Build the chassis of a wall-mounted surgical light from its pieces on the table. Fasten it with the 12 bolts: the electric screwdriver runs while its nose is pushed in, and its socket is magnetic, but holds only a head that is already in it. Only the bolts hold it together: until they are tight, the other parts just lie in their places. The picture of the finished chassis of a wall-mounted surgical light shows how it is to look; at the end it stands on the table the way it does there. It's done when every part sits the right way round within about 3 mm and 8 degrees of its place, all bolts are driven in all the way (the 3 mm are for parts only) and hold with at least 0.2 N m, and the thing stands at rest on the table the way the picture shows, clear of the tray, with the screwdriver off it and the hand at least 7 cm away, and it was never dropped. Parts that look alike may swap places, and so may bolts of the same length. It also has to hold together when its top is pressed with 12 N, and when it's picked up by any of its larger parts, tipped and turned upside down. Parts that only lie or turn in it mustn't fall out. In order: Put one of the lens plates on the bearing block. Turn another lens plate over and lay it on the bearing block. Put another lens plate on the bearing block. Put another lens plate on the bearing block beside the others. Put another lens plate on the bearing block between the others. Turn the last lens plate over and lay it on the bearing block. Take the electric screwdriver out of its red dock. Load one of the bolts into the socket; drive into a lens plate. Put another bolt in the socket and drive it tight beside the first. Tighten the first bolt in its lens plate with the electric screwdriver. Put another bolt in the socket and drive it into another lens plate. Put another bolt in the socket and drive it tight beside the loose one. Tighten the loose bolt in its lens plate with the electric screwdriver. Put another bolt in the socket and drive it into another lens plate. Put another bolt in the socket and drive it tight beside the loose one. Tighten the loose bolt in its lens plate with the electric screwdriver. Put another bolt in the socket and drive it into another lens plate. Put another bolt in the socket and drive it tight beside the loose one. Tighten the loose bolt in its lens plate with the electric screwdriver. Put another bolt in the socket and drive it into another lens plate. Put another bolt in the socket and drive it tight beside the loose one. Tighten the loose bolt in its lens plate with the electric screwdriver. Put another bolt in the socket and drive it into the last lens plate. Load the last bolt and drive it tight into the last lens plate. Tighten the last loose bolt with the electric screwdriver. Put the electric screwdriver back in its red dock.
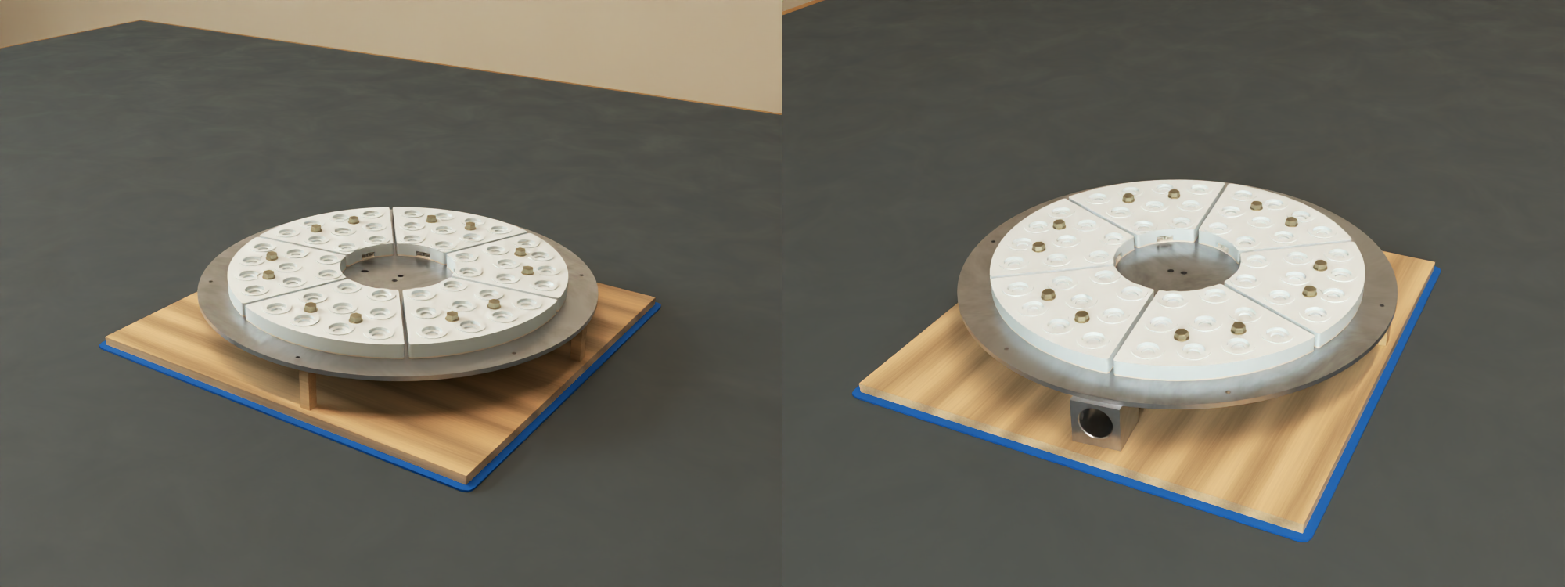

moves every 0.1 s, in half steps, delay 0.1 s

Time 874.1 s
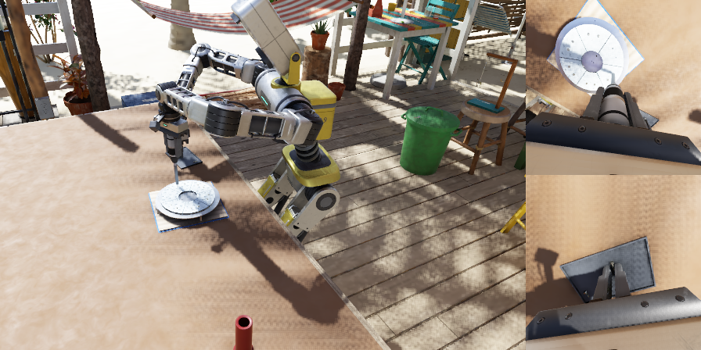C534 R422715607500600500449500586007e441628668 L432673543500600500418500558033e479612488

hold
R502502501500500500493 L500502500
L500502500
L500502500
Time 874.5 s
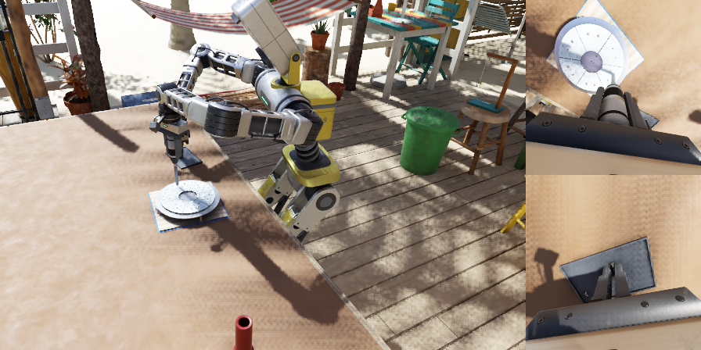C534 R422715607500600500449500586002e441628669 L432674543501600500418500558033e479613488

L500502500
L500504500
L500508500
L500510500
hold
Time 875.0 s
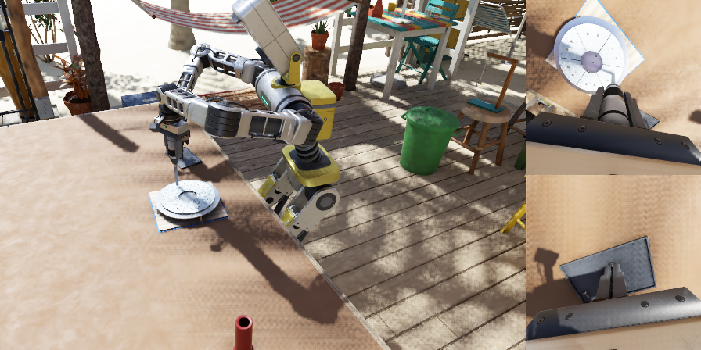C534 R422715607500600500449500586001e441628669 L432674543500600500418500558033e479613488

L500508500
hold
hold
hold
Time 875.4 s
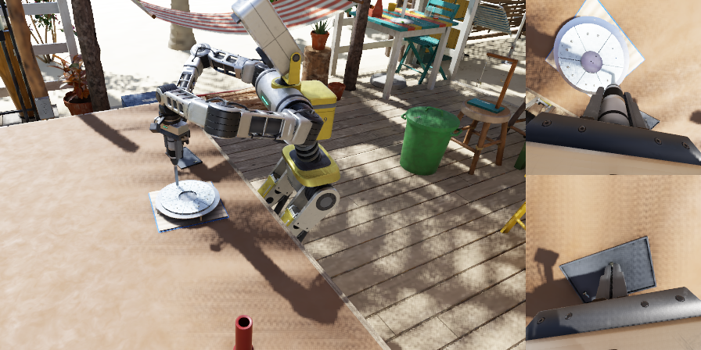C534 R422715607500600500449500586001e441628669 L432674543500600500418500557033e479613488

hold
hold
hold
hold
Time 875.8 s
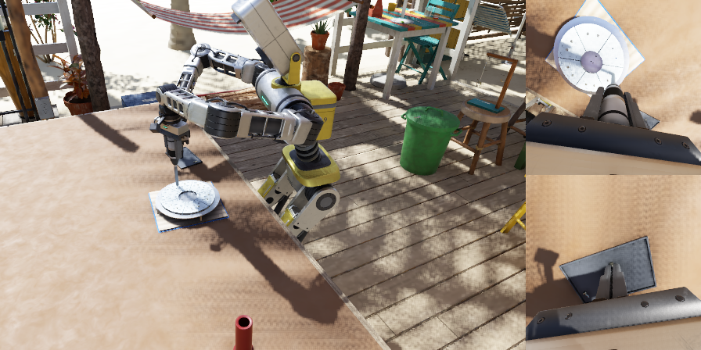C534 R422715607500600500449500586001e441628669 L432674543500600500418500558033e479613488

hold
hold
hold
hold
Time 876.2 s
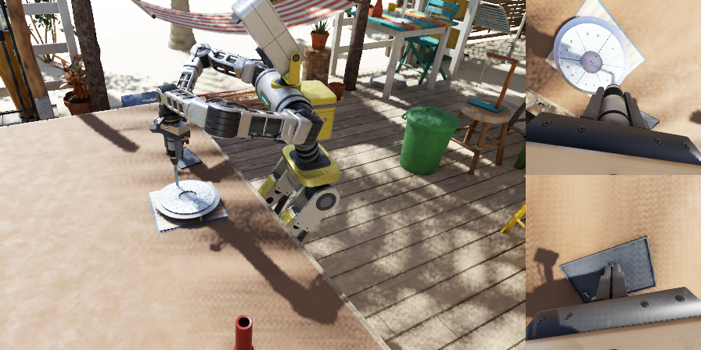C534 R422715607500600500449500586001e441628669 L432674543500600500418500557033e479613488

L500508500
hold
hold
hold
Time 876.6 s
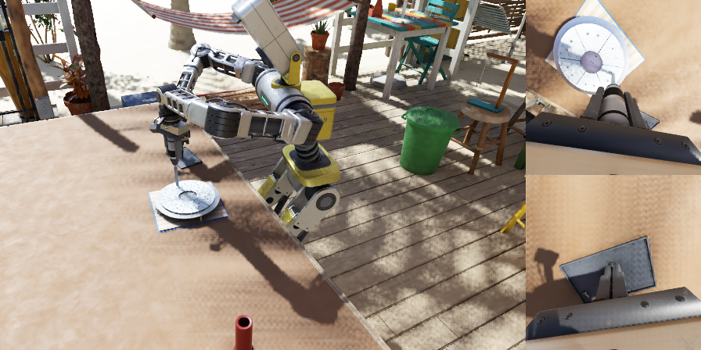C534 R422715607500600500449500586001e441628669 L432675543500600500418500557033e479613488

hold
hold
hold
hold
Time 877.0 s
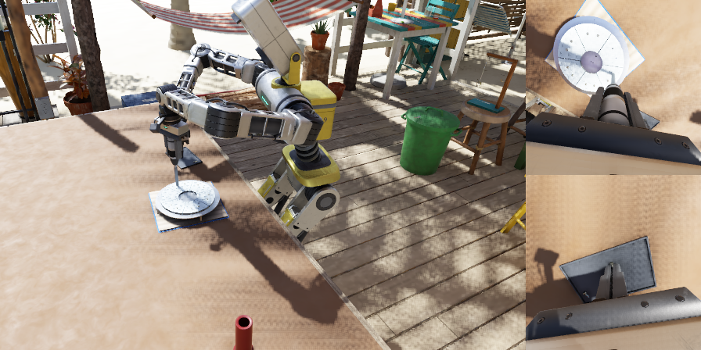C534 R422715607500600500449500586001e441628669 L432675543500600500418500557033e479613488

hold
L500504500
L500500500
L500500500
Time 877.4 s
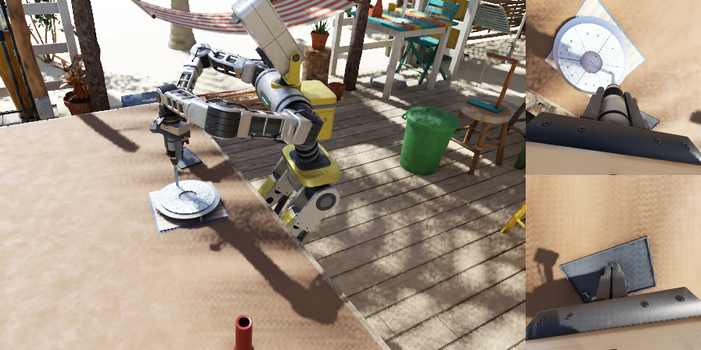C534 R422715607500600500449500586001e441628669 L432674543500600500418500558033e479613488

L500500500
L500498500
hold
hold
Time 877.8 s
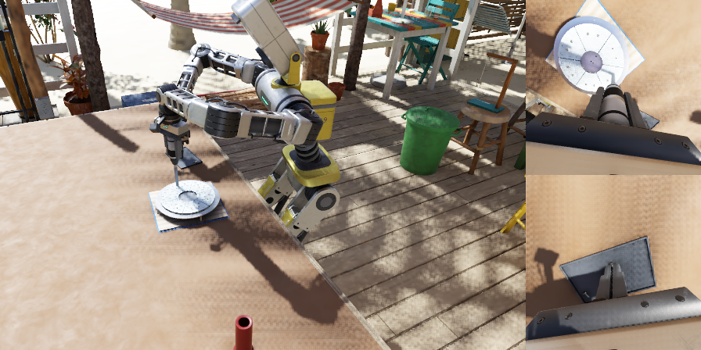C534 R422715607500600500449500586001e441628669 L432674543500600500418500558033e479613488

hold
hold
hold
hold
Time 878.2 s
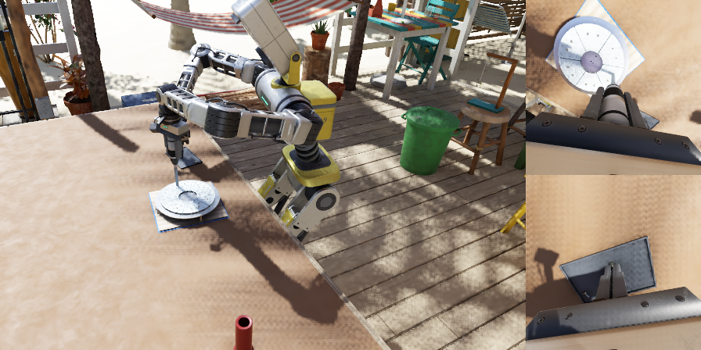C534 R422715607500600500449500586001e441628669 L432674543500600500418500558033e479613488

hold
hold
hold
hold
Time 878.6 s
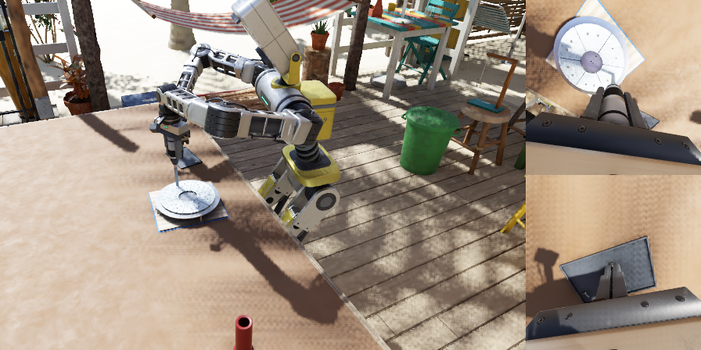C534 R422715607500600500449500586001e441628669 L432674543500600500418500558033e479613488

hold
hold
R499498502 L500500500
R500494500 L500504500
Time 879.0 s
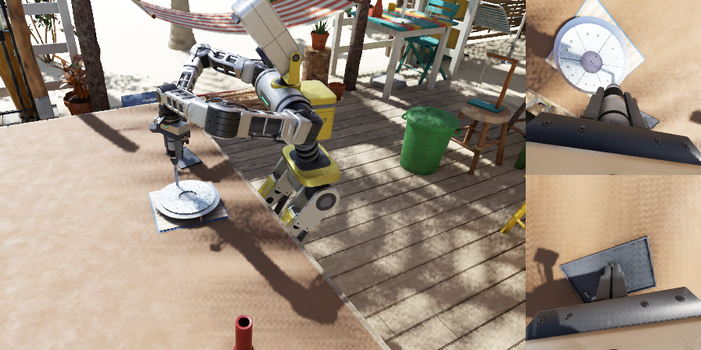C534 R422715607500600500449500586001e441628669 L432674543500600500418500558033e479613488

R502488494496494499500 L500506500
R505486487489488496500 L500510500
R505484481481482495500 L500510500
R510484474472474494500 L500510500
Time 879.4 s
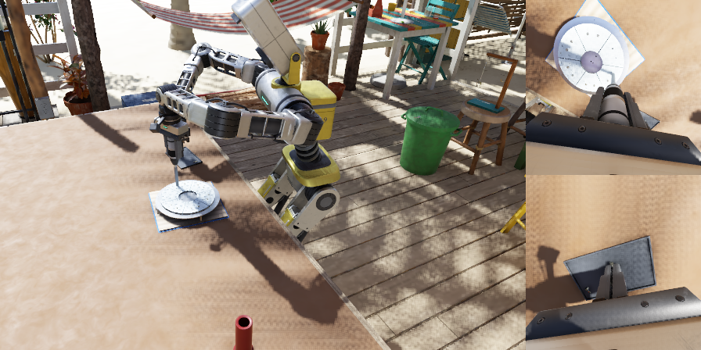C534 R423713605502600494444506582001e442628671 L432675543500600500418500558033e479613488

R514482465464464495500
R517480457455456493500
R521480450446452496500
R523482447440450500500
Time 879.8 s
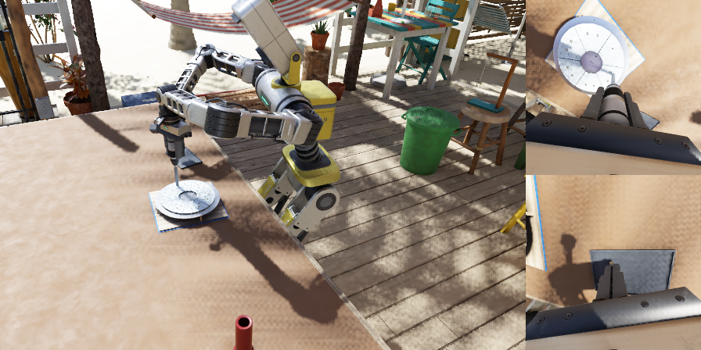C534 R427708596512594467424530557001e446633678 L432675543500600500418500558033e478614488

R523482447436450505500
R522480448433452508500
R521480450430456514500
R521478450429462518500 L500508500
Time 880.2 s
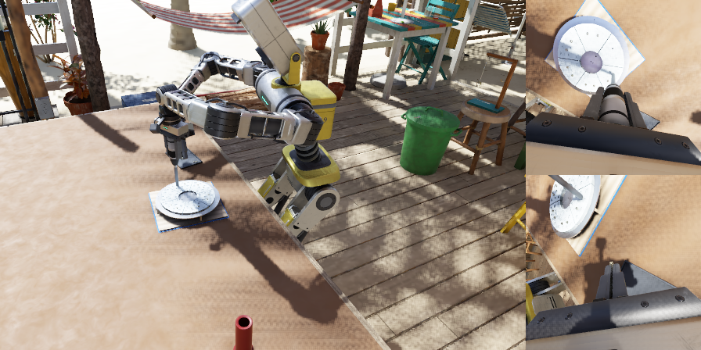C534 R432704585528569434410543507001e450645682 L432675543501600500418500558033e478614488

R521476450429468522500
R521476452431472523500
R522478453440478522500 L500510500
R522482455450486519500e503550475
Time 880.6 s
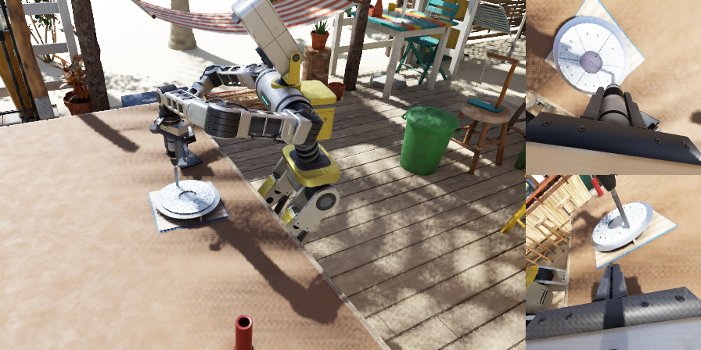C534 R436699574538534414408521468001e452659679 L432675543501600500418500558033e478614488

R518488458460490515500
R516492463470494510500
R516496470483496506500
R512498475492498503500
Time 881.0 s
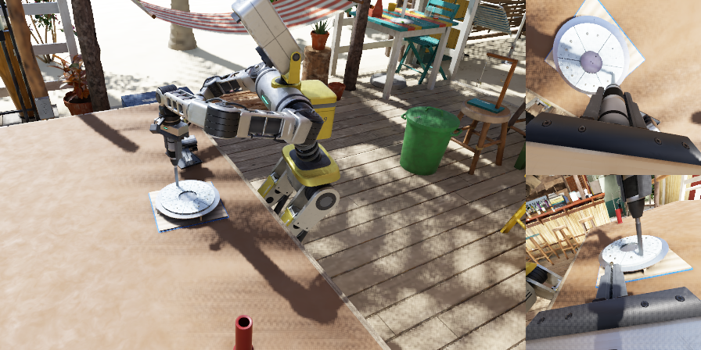C534 R441696566541514410409502459001e452667674 L432675543501600500418500557033e478613488

R507498481
R504500491
R501500496 L500508500
hold
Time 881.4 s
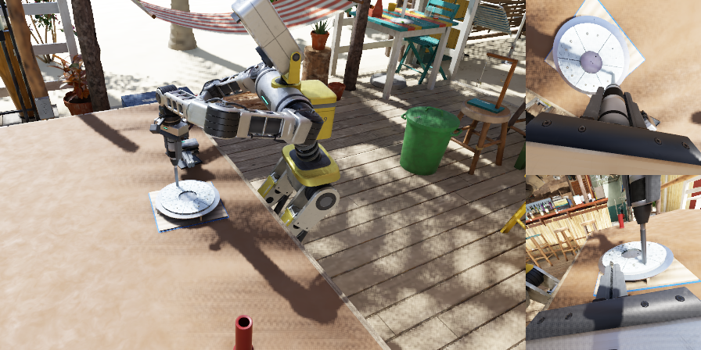C534 R442696562542512410409500458001e452668672 L432675543501600500418500557033e478613488

hold
hold
L500508500
hold
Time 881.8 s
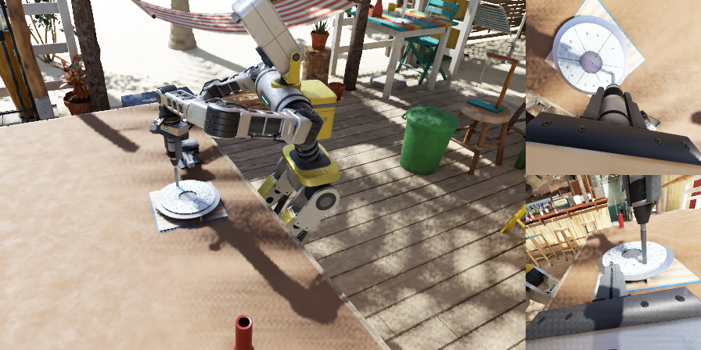C534 R442696562542512410409500458001e452668672 L432675543501600500418500557033e478613488

hold
L500510500
hold
hold
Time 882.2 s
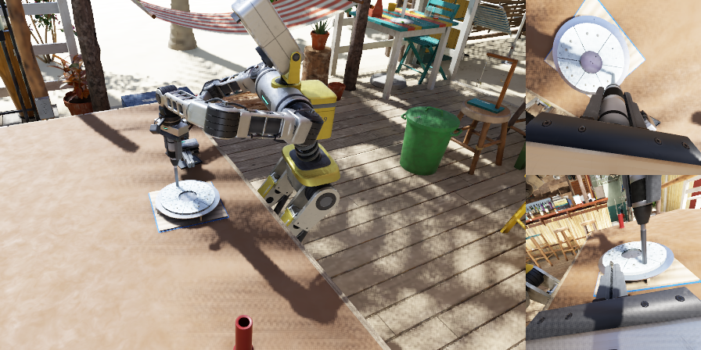C534 R442696562542512410409500458001e452668672 L432676543501600500418500557033e478614488

hold
hold
hold
hold
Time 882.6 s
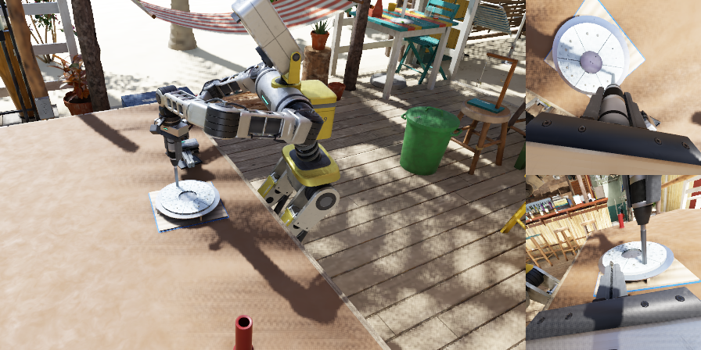C534 R442696562542512410409500458001e452668672 L432676543501600500418500557033e478614488

hold
hold
hold
hold
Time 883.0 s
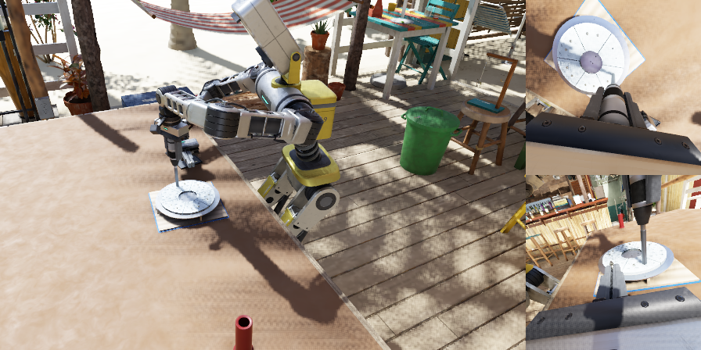C534 R442696562542512410409500458001e452668672 L432676543501600500418500557033e478614488

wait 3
L500506500
L500502500
L500500500
L500500500
L500500500
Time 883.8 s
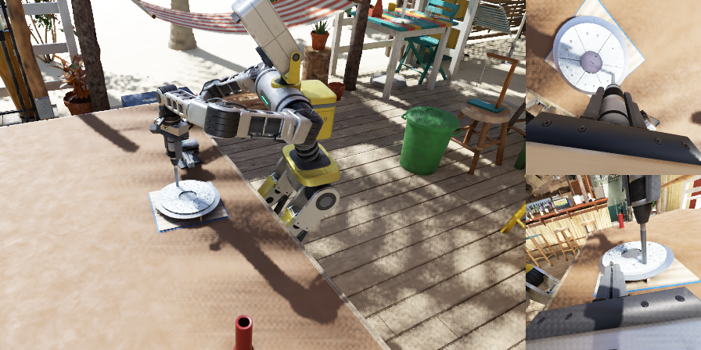C534 R442696562542512410409500458001e452668672 L432675543501600500418500557033e478613488

hold
hold
hold
hold
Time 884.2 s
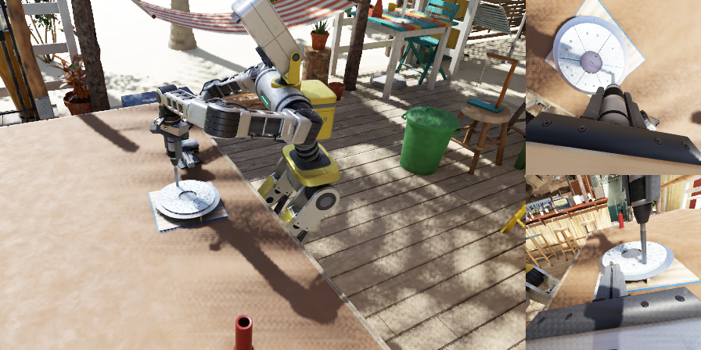C534 R442696562542512410409500458001e452668672 L432675543500600500418500557033e478613488

hold
hold
hold
hold
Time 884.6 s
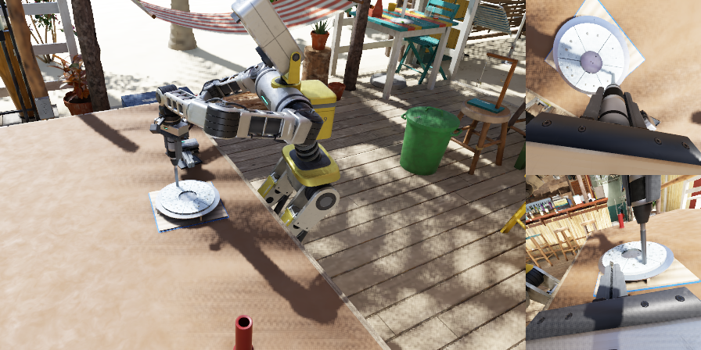C534 R442696562542512410409500458001e452668672 L432675543500600500418500558033e478613488

hold
hold
L500498500
L500494500
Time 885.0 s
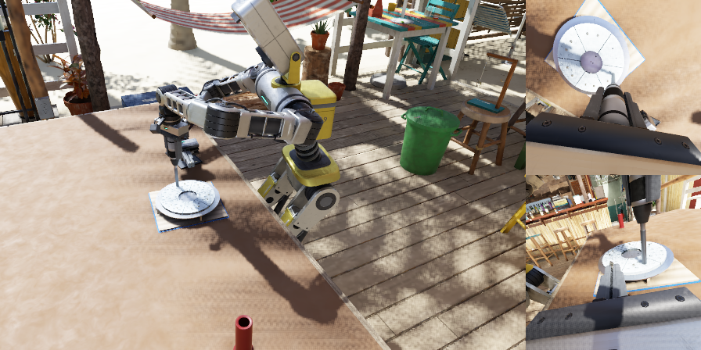C534 R442696562542512410409500458001e452668672 L432675543501600500418500558033e478613488

L502490501
L506482502
L512478507
L519488512
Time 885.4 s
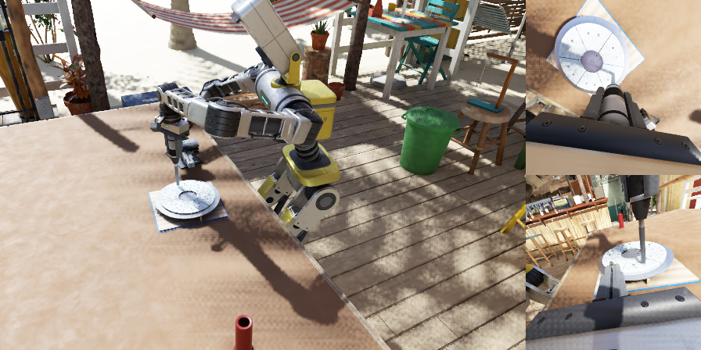C534 R442696562542512410409500458001e452668672 L433673544500600500418500558033e479612488

L523496513
L520500510
L514502508
L507502505
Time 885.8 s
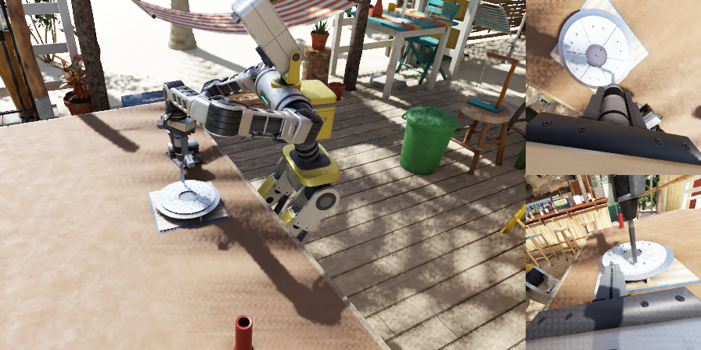C534 R442696562542512410409500458001e452668672 L437673546500600500418500558033e480611487

L504504501
L502504501
L500504500
hold
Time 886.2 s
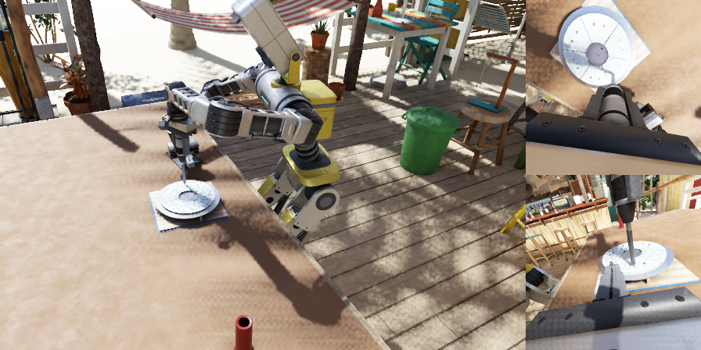C534 R442696562542512410409500458001e452668672 L438674546501600500418500558033e479612487

L500502500
hold
L500504500
hold
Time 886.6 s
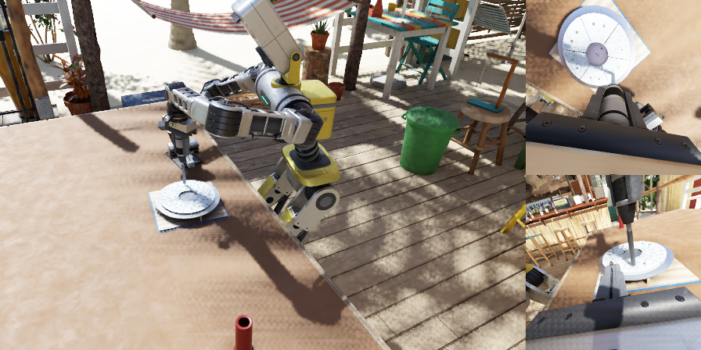C534 R442696562542512410409500458001e452668672 L438674546500600500418500558033e479612487

hold
hold
hold
hold
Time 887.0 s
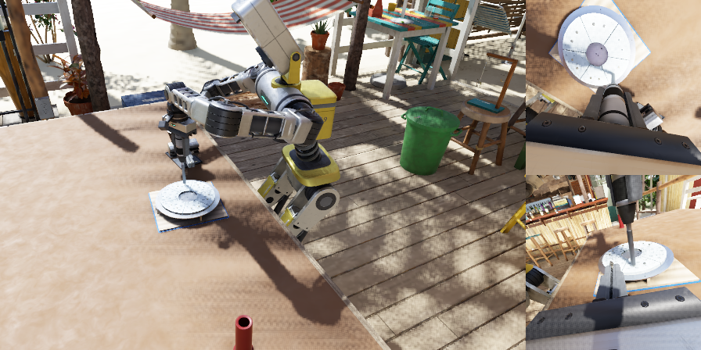C534 R442696562542512410409500458001e452668672 L438674546500600500418500558033e479612487

hold
hold
hold
hold
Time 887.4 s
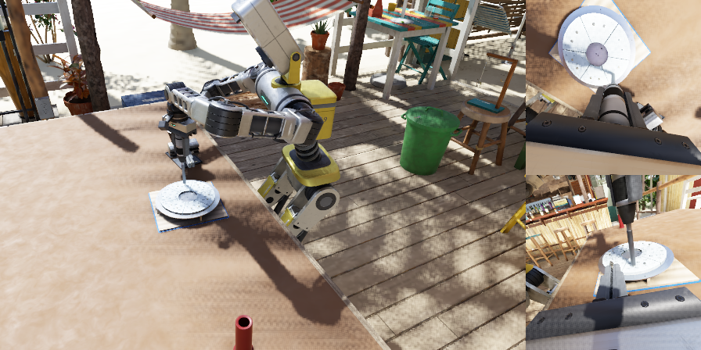C534 R442696562542512410409500458001e452668672 L438674546500600500418500558033e479612487

hold
hold
hold
hold
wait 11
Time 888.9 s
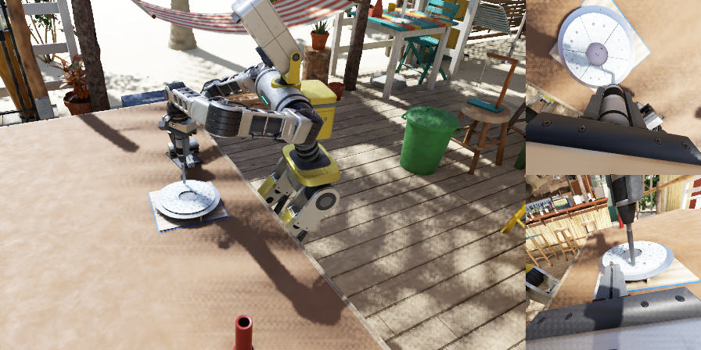C534 R442696562542512410409500458001e452668672 L438674546500600500418500558033e479612487

hold
hold
hold
hold
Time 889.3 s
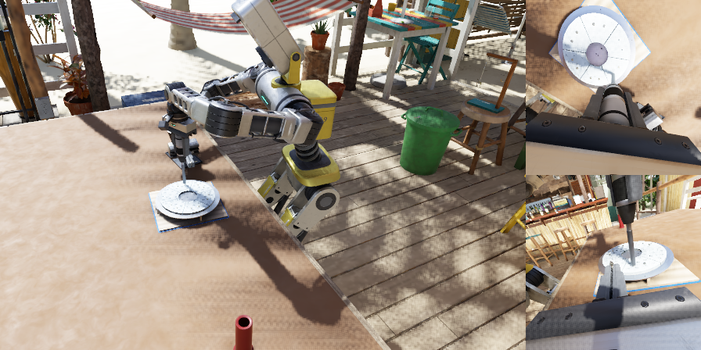C534 R442696562542512410409500458001e452668672 L438674546500600500418500558033e479612487

hold
hold
hold
hold
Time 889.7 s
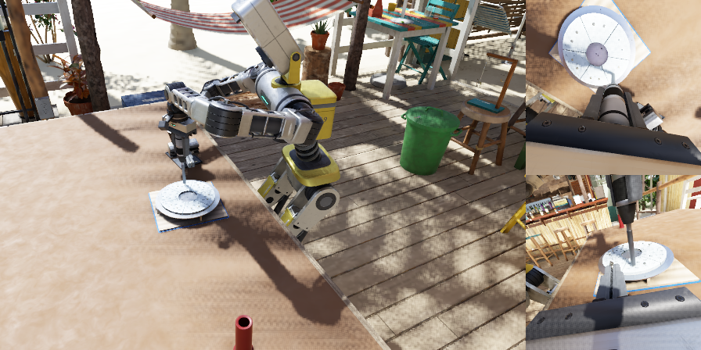C534 R442696562542512410409500458001e452668672 L438674546500600500418500558033e479612487

hold
hold
hold
hold
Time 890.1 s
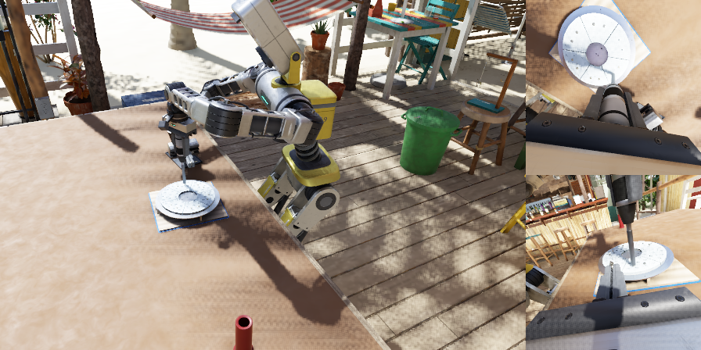C534 R442696562542512410409500458001e452668672 L438674546500600500418500558033e479612487

hold
hold
hold
hold
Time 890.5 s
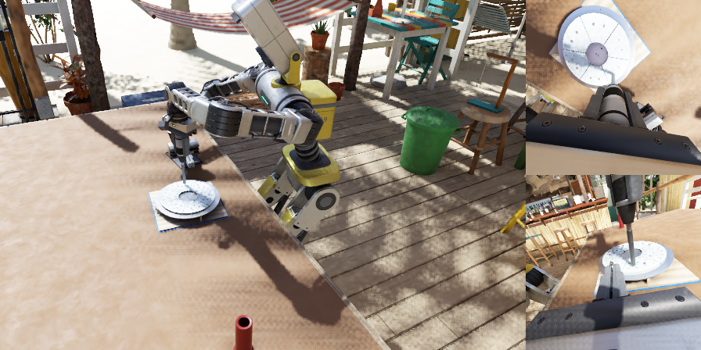C534 R442696562542512410409500458001e452668672 L438674546500600500418500558033e479612487

hold
hold
hold
L500504500500498500500
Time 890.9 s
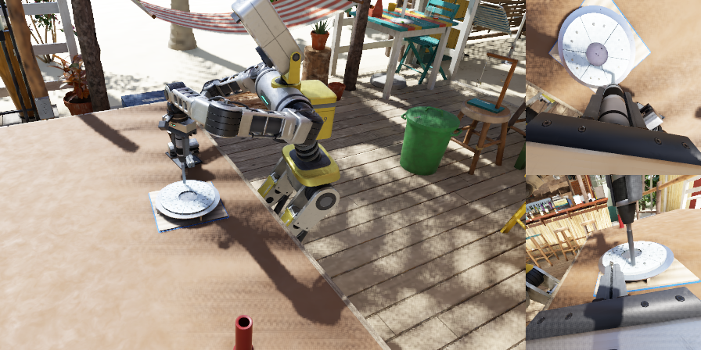C534 R442696562542512410409500458001e452668672 L438674546500600500418500558033e479612487

L500504500500490500500
L500504500500478500500
L501504498500466500500
L501504498500456500500e503490503
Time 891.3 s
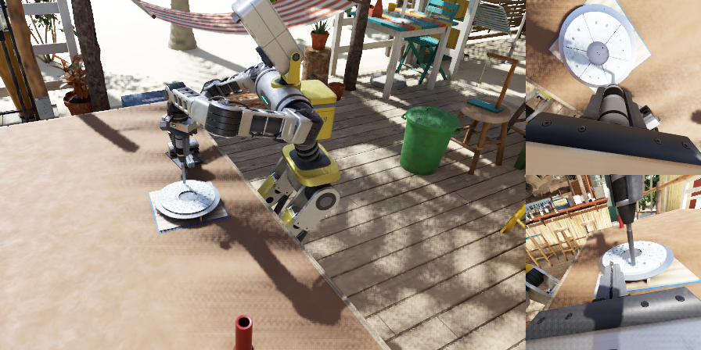C534 R442696562542512410409500458001e452668672 L438674546500600500412500548033e480611488

L501504498500452500500
L500504500500452500500
L500504500500452500500
L500504500500452500500
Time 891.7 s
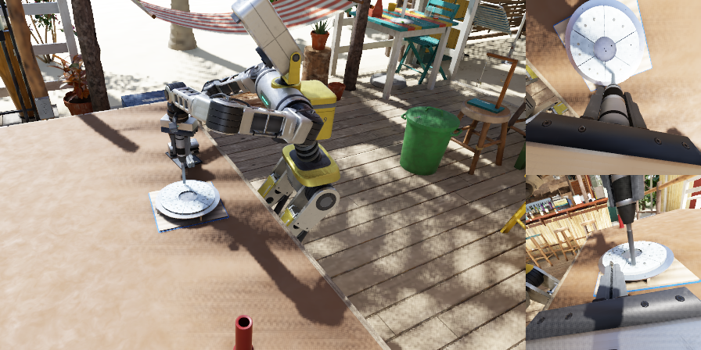C534 R442696562542512410409500458001e452668673 L438674546500600500401500514033e480609488

L500504500500452500500
L500504500500452500500
L500504500500452500500e500488504
L500504500500456500500
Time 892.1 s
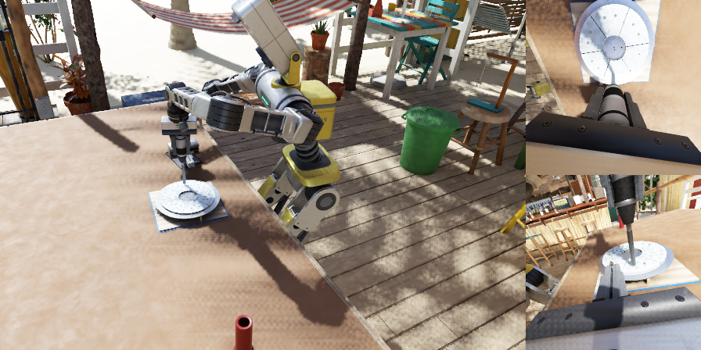C534 R442696562542512410409500458001e452668673 L438674546500600500402500478033e480607489

L500504500500464500500
L498504499500474500500
L498504499500486500500
L500500500
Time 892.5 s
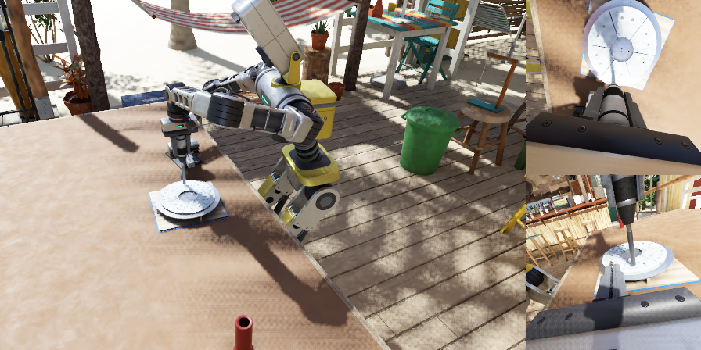C534 R442696562542512410409500458001e452668672 L438674546500600500410500456033e480607489

hold
hold
hold
hold
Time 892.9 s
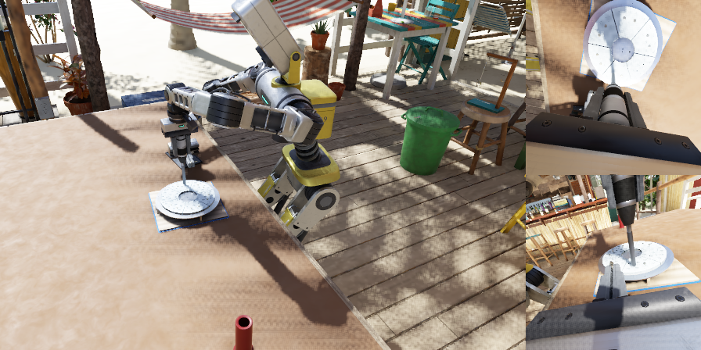C534 R442696562542512410409500458001e452668672 L438674546500600500411500455033e481606489

hold
hold
hold
hold
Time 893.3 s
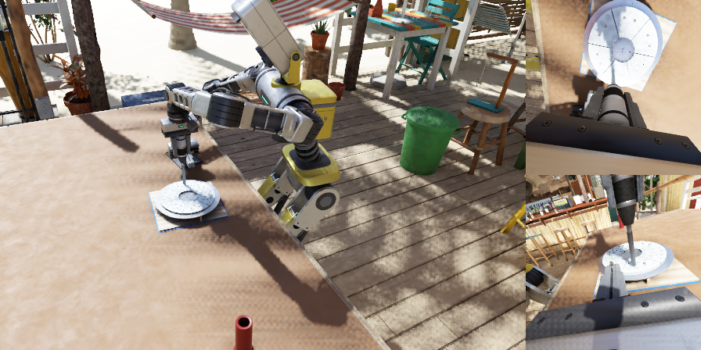C534 R442696562542512410409500458001e452668672 L438674546500600500411500455033e481606489

hold
hold
L500502500
L500506500
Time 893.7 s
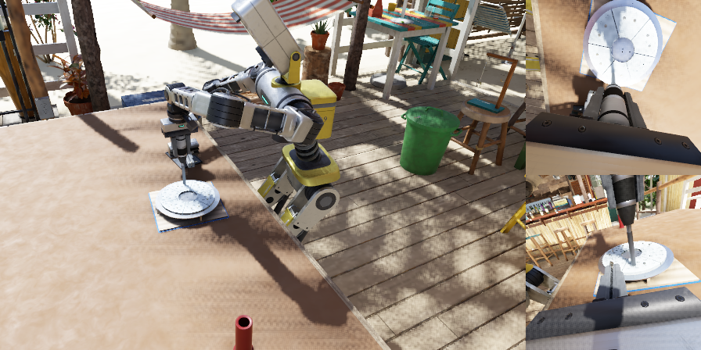C534 R442696562542512410409500458001e452668672 L438674546500600500411500455033e481606489

L500508500
L500510500
hold
L500508500
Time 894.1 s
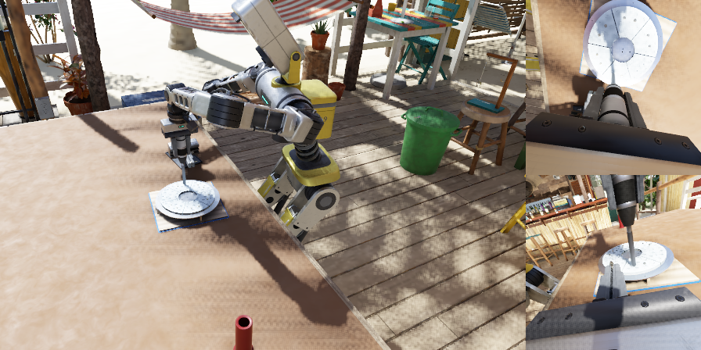C534 R442696562542512410409500458001e452668672 L438675546500600500411500455033e480607489

hold
hold
hold
hold
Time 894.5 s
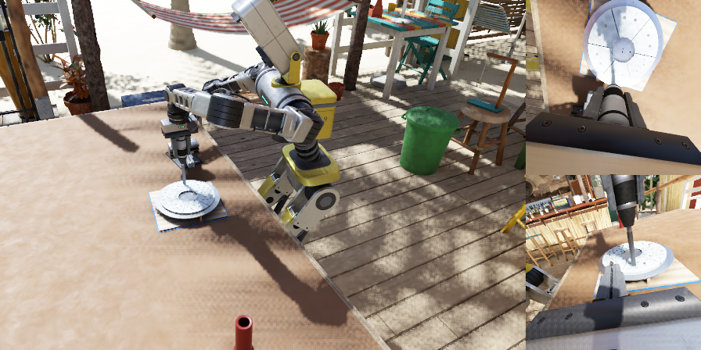C534 R442696562542512410409500458001e452668672 L438675546500600500411500455033e480607489

L500508500
hold
hold
hold
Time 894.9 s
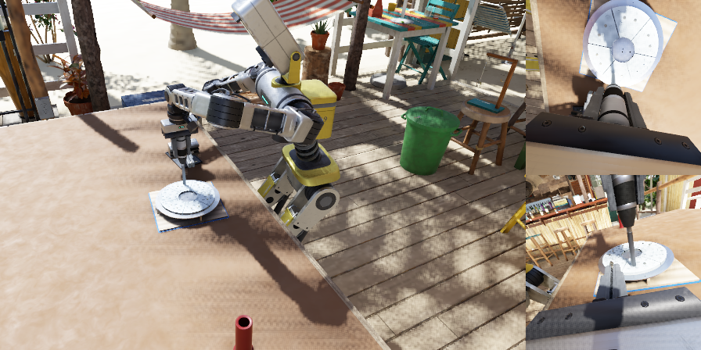C534 R442696562542512410409500458001e452668672 L438675546500600500411500455033e480607489

L498508499
hold
hold
hold
